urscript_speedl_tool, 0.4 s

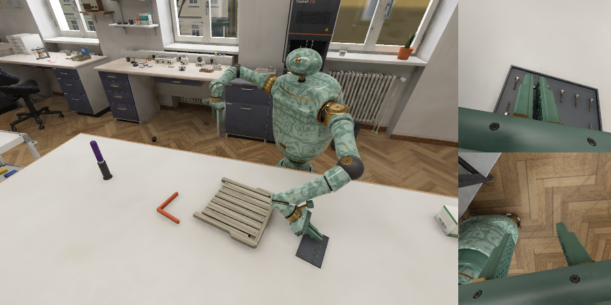R -78 672 1335, 0 100 0, -62 0 78, 58. L 363 791 518, 74 54 -40, -47 -1 -89, 6. Base. Camera 823, 0 58 81, 100 0 0

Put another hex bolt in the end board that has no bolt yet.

speedl(in_tool([0.000, 0.000, 0.000, 0.00, 0.00, 0.00]), a=5) # right
rq_move(122) # right
speedl(in_tool([-0.026, 0.025, -0.144, 0.08, -0.41, -0.25]), a=5) # left
rq_move(255) # left
set_base([0.000, 0.000, 0.000])
